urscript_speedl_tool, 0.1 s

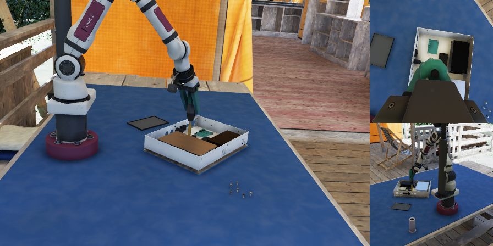R 57 418 1262, 25 90 36, 82 0 -57, 34. Camera 557, 3 35 94, 100 -8 0

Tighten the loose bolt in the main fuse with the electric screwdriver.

speedl(in_tool([0.001, 0.000, -0.010, 0.00, 0.00, 0.00]), a=5)
rq_move(254)
